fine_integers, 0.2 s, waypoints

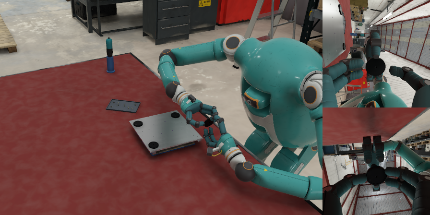R 417 53 159, -10 98 -15, -100 -9 3, 33, tips 0 -26 129, 12 24 131, -12 24 131. L 418 53 160, 0 -96 26, 0 26 96, 48, tips 0 33 130, 12 -31 131, -12 -32 131. Base. Camera 1131 964 913, -41 -75 -52, -88 47 2
41715,5251,15918,-13782,12882,12228,3273,0,-2582,12904,1151,2403,13069,-1152,2398,13104,41824,5314,16002,13046,7,-17,4771,0,3311,12995,1152,-3139,13124,-1152,-3200,13100,0,0,0

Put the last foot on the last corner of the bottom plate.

41731,5046,15962,-13871,12848,12109,1770,0,-1982,12804,1151,1711,12764,-1152,1711,12788,41873,7324,15532,13185,11,-12,4782,0,3316,12997,1152,-3150,13114,-1152,-3100,13100,7,-2,0
